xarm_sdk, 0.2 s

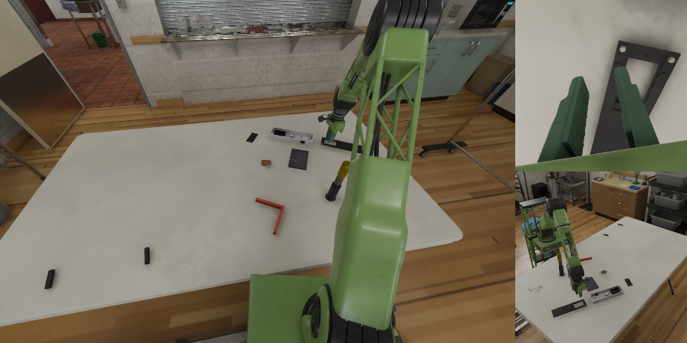R 887 -170 56, -6 6 -100, 98 18 -5, 28. Base. Head 2 48. Camera 19 197 747, 67 2 -74, 3 -100 0
arm.set_servo_cartesian([886.6, -169.5, 56.1, -177.1, -3.9, 100.1])
arm.set_gripper_position(229)
base.move(0.0, 0.0, 0.0)
head.move(1.9, 47.9)

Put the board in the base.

arm.set_servo_cartesian([874.6, -176.7, 61.1, -178.6, -2.9, 86.2])
arm.set_gripper_position(265)
base.move(0.0, -0.1, 0.0)
